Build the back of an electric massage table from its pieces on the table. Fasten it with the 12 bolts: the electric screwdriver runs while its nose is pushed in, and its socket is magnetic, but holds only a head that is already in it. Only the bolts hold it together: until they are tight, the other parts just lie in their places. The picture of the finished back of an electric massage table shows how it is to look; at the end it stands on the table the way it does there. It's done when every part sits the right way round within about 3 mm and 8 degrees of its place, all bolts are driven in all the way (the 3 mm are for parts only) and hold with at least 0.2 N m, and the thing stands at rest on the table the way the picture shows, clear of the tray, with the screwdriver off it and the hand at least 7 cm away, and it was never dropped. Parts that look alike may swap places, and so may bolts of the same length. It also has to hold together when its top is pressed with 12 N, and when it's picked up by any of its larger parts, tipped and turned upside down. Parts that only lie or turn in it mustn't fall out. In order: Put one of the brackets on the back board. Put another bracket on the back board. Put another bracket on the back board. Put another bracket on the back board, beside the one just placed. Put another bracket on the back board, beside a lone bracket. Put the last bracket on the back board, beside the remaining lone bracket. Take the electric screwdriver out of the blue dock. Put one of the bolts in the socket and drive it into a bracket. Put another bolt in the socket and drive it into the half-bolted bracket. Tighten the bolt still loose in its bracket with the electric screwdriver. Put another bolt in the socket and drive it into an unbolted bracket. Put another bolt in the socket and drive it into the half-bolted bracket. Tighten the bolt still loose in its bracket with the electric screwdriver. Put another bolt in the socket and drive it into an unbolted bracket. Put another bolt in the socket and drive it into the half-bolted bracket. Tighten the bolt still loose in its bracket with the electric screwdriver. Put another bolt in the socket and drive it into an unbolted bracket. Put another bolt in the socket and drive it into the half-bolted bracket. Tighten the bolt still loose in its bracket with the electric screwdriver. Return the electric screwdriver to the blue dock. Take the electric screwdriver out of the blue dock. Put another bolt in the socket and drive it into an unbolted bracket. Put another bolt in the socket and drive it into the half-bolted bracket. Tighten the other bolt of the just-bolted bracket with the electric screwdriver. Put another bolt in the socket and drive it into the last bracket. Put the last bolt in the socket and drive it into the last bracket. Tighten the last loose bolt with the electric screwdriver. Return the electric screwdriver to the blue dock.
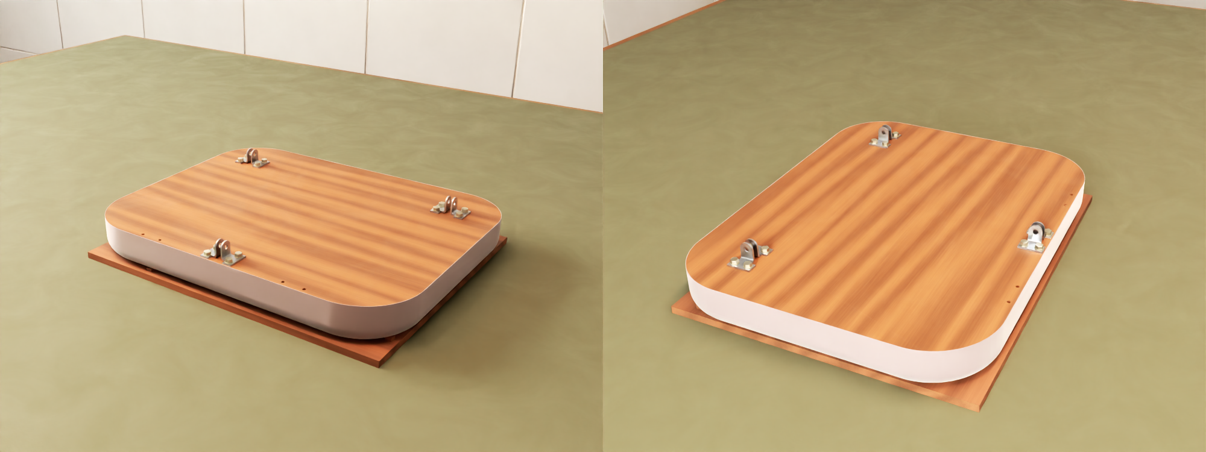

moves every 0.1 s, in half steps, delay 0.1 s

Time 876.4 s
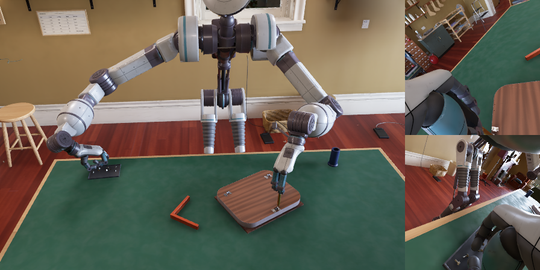C532 R367755584508600505590491543003t524541633i527575636m509554593e367678668 L571719502500600500546500589022t524463653i534421654m508420654e647699613

R500518508 L499508504
R501516504500498500500
R501514502 L501502502
R501508502
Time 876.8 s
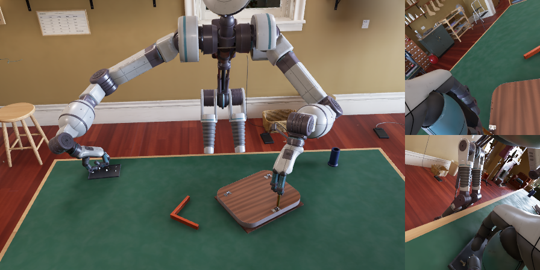C532 R367758585508600505590491544003t524541633i527575636m509554593e367679669 L571720503500600500546500589022t524463653i534421654m508420654e647700614

R500506500t500503500i500497500
Rt500505500i500495500
Ri500495500
Rt500503501i500495500
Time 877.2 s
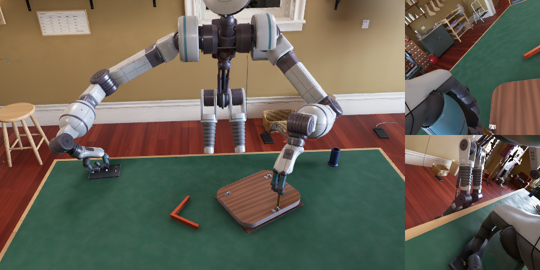C532 R367759585507600505589491544000t524546633i527570635m509554593e367679669 L571721503500600500546500589022t524463653i534421654m508420654e647700614

Rt500502501i501495500
Rt500503500
Rt500500499i500499499m500500499
Rt500502498i500498498m500500497
